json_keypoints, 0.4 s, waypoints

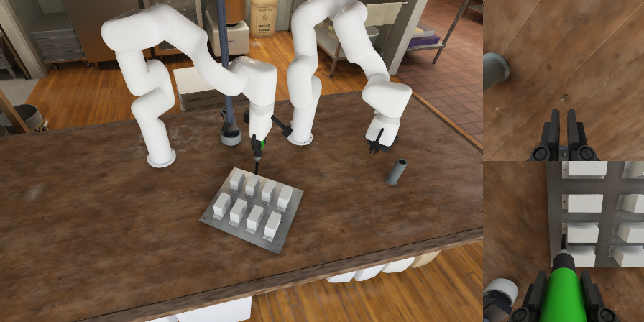R 301 49 989, -1 0 -100, 79 -61 -1, 34. L 303 552 861, 2 2 -100, -74 -67 -3, 8. Camera 989 -172 1624, -68 16 -71, 22 98 0
{"right": {"points": [302.5, 49.0, 1108.9, 279.8, 65.2, 989.1, 322.8, 32.0, 988.8]}, "left": {"points": [301.2, 550.1, 980.5, 293.1, 542.6, 860.2, 313.8, 561.5, 860.9]}}

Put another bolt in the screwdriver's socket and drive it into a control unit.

{"right": {"points": [302.6, 49.1, 1109.6, 293.5, 54.8, 989.7, 309.4, 42.6, 989.6]}, "left": {"points": [295.4, 565.3, 967.3, 281.9, 566.7, 847.2, 310.0, 573.8, 847.6]}}
